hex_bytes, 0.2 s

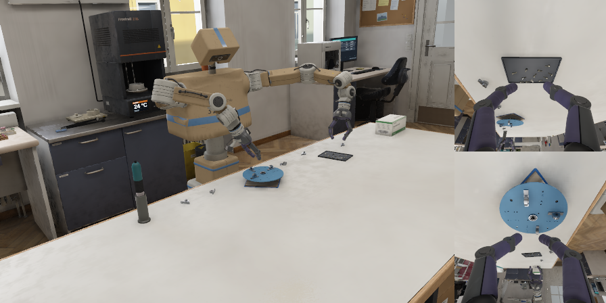R 87 514 1505, 47 84 28, -51 0 86, 28, tips 0 -22 146, 0 22 147. L 535 552 1829, -25 91 -34, 80 0 -60, 44, tips 0 31 146, 0 -30 146. Base. Camera 643, -2 31 95, 100 7 0

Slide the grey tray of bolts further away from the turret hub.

7F9807800800800800C708008008008008008008458138D17FB7EE828A6F800800800800800800800800800
